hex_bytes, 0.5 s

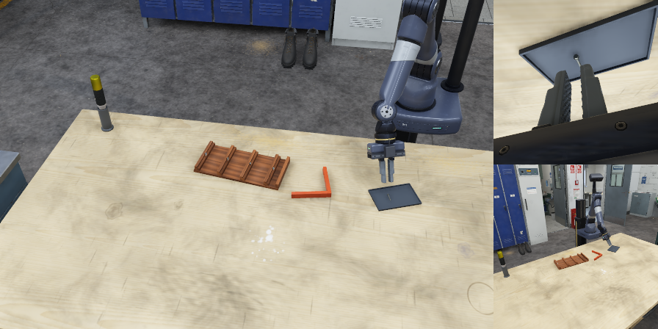R 437 1201 1256, 7 84 -54, 99 0 13, 13. Base. Camera 1256, -1 67 74, 100 2 0

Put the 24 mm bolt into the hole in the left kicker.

7DB8119F9800800800E12800800800
